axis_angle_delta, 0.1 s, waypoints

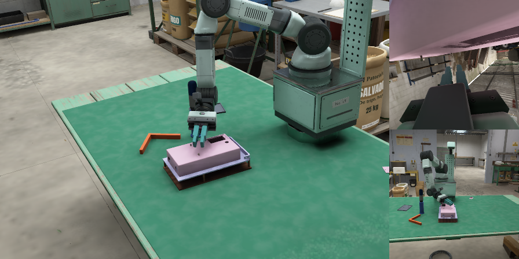R 504 18 130, 58 74 -34, -79 61 -3, 14. Camera 1069 1182 854, -38 -80 -46, -88 46 -8

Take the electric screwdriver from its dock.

position: -1.0 -2.5 5.5; rotation: -0.80 0.46 0.38 6.3; gripper: 5.4
